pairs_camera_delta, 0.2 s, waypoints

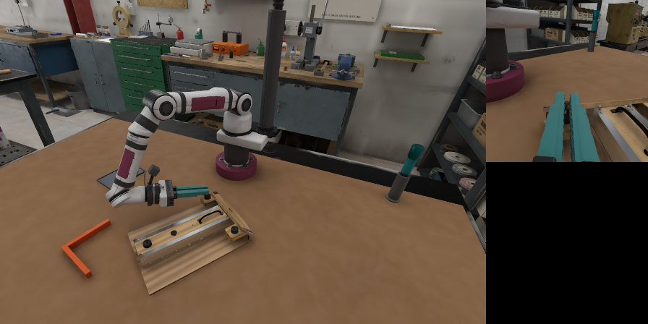R -123 90 792, 93 -3 37, 32 55 -77, 6. Camera 599, 4 -83 -55

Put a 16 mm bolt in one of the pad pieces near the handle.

position x=+0 y=+3 z=+0 grip=-3
